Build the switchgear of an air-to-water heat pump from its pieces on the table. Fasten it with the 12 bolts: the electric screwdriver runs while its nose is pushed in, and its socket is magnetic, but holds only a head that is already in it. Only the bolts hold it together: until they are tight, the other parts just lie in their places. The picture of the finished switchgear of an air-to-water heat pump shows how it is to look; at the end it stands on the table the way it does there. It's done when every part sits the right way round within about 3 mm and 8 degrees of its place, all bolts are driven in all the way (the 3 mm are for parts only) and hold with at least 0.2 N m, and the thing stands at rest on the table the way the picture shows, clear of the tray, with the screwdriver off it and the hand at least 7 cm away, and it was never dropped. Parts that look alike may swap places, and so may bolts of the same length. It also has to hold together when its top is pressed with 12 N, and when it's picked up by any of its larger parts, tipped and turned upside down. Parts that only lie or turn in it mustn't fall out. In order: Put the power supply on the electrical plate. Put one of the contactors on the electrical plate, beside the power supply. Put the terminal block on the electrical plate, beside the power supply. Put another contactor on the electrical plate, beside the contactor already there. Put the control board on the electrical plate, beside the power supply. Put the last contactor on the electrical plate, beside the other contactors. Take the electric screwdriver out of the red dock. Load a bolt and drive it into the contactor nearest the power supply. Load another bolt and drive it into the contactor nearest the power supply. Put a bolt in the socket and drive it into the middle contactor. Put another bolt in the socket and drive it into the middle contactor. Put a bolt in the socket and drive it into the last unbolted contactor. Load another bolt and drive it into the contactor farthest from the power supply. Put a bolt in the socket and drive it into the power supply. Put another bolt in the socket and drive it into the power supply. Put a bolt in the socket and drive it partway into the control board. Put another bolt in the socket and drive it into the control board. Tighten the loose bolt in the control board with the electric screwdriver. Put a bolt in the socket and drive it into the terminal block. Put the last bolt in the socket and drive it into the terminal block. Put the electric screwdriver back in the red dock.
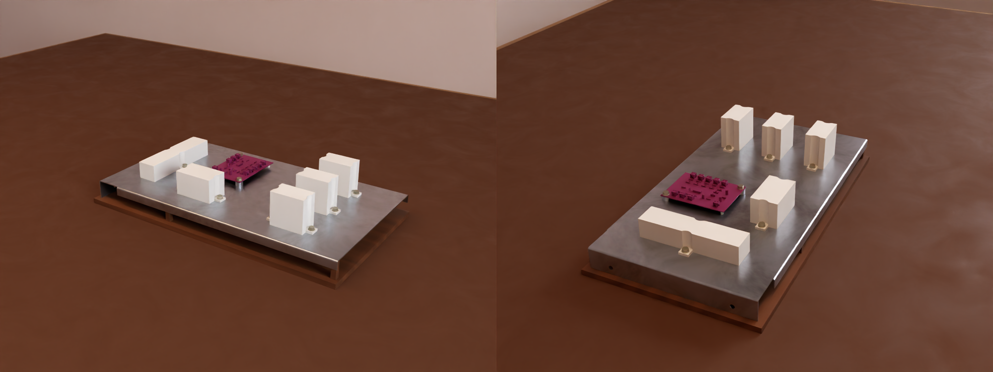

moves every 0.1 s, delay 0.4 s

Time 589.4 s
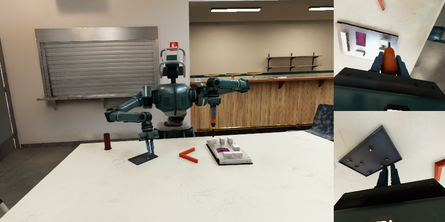C511 R473613513515593467592499539009e404564574 L570568549502600501500499600034e634524590

L502500502
L500500502
L498500501500500499500
L497500500
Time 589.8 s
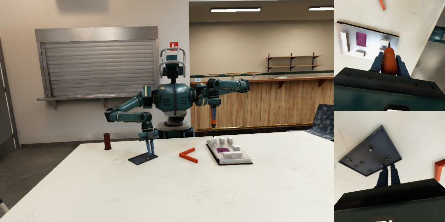C511 R473613513515593467592499539009e404564574 L570569548502600501500499600034e634525590

L498500498
L500500497
L501500497
L502499499
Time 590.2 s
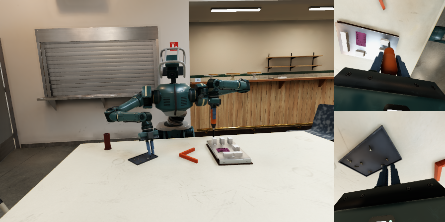C511 R473613513515593467592499539009e404564574 L570569549503600501500499600034e634525590

L503498501
L502499503
L500500503
hold
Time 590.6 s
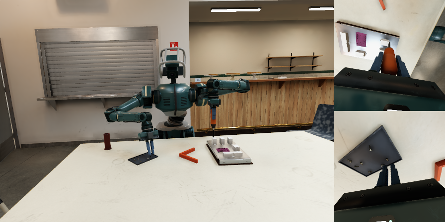C511 R473613513515593467592499539009e404564574 L570570548503600502500498600034e633525589

L499500499
L499501499
L500502500
hold
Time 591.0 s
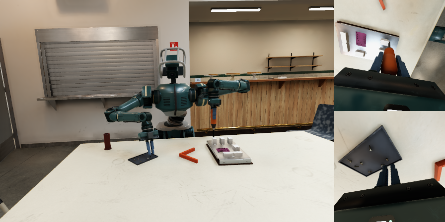C511 R473613513515593467592499539009e404564574 L571570549502600501500499600034e634525590

hold
hold
hold
Le498540488
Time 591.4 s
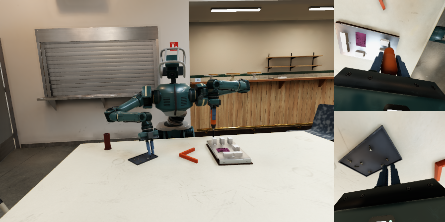C511 R473613513515593467592499539009e404564574 L570571548503600501500499600034e634525589

hold
hold
hold
L500499500
hold
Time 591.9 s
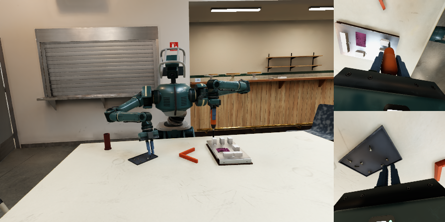C511 R473613513515593467592499539009e404564573 L570570549503600501500499600034e634530588

hold
hold
hold
hold
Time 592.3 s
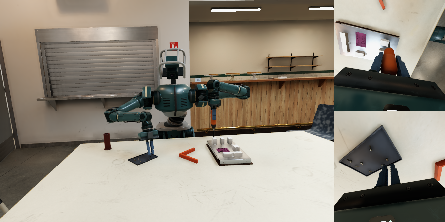C511 R473613513515593467592499539009e404565573 L570571549503600501500499600034e633536587

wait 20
R500503500500497500500 L500501500
R500508500500493500500 L500503500
R499512501500492500500 L500506500
R500512500 L501509500
R500508500 L501509500
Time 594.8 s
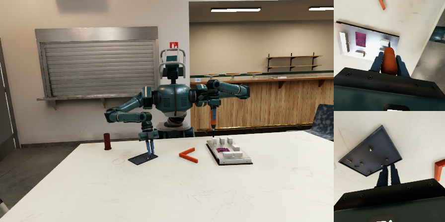C511 R473613513515593467592499539009e404565573 L570571548503600501500499600034e633536587

R501504500500500500503
R500502500500500500503
R500501499500500500495
hold
